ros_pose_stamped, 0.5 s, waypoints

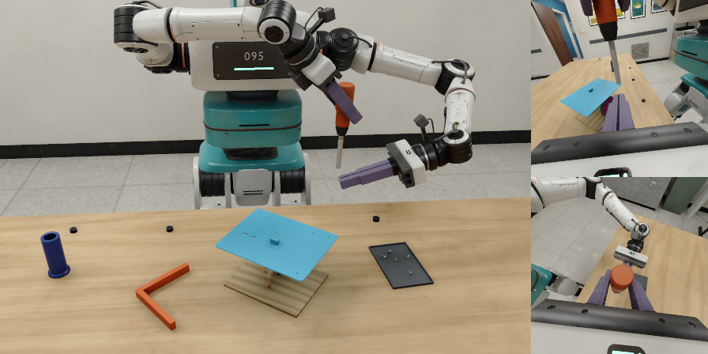R 407 187 1108, -17 62 -77, 97 26 -1, 37. L 413 190 943, 0 -95 -31, -100 0 0, 2. Base. Camera 1356 -65 1503, -87 7 -50, 8 100 0
right_pose: {position: {x: 0.4071, y: 0.1874, z: 1.1083}, orientation: {x: -0.572, y: -0.746, z: -0.206, w: 0.273}}
right_gripper: {position: 0.0373}
left_pose: {position: {x: 0.4126, y: 0.1902, z: 0.9427}, orientation: {x: 0.571, y: -0.572, z: 0.416, w: 0.418}}
left_gripper: {position: 0.0016}
base: {forward: 0.0000, left: 0.0000, turn_left: 0.000}

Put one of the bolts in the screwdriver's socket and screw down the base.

right_pose: {position: {x: 0.4078, y: 0.1904, z: 1.1081}, orientation: {x: -0.572, y: -0.745, z: -0.208, w: 0.273}}
right_gripper: {position: 0.0278}
left_pose: {position: {x: 0.4119, y: 0.1901, z: 0.9430}, orientation: {x: 0.575, y: -0.572, z: 0.413, w: 0.414}}
left_gripper: {position: 0.0000}
base: {forward: 0.0000, left: 0.0000, turn_left: -0.001}
